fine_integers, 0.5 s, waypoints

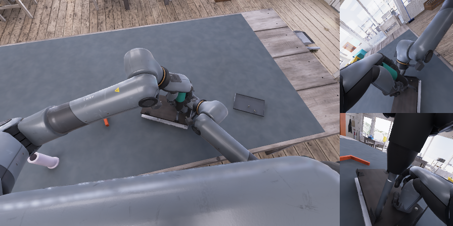R 473 -79 54, 19 41 -89, 92 24 31, 3, tips 17 32 108, 25 60 109, 6 44 75, -13 40 66. L 399 -79 209, -1 -1 -100, -26 97 -1, 25, tips 17 -27 123, 25 -67 125, 6 -68 124, -14 -61 121. Base. Camera 112 -8 689, 45 -6 -89, -12 -99 0
47336,-7923,5437,-17465,-24047,-6955,312,1735,3211,10772,2511,5976,10868,560,4369,7490,-1311,4022,6645,39896,-7857,20875,4053,-31080,172,2483,1741,-2662,12348,2538,-6744,12462,560,-6847,12427,-1386,-6141,12132,0,0,0

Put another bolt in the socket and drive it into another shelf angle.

47387,-7927,5428,-17455,-24059,-6996,331,1688,3151,10746,2532,6062,10900,560,4380,7530,-1316,4024,6623,40138,-7458,24395,4055,-31067,171,967,2351,-6400,10728,2343,-4295,11563,460,-5346,11935,-1394,-6135,12134,-1,-6,-2
